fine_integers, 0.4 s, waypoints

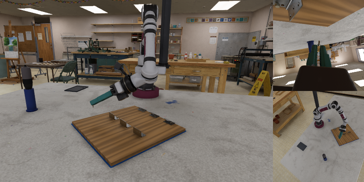R 442 -136 84, 8 -87 -49, 96 -6 26, 5. Camera 1015 151 295, -95 -20 -26, -21 98 2
44190,-13603,8388,16814,13599,-7042,501

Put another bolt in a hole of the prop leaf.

49555,1813,6181,12360,15653,-8008,648
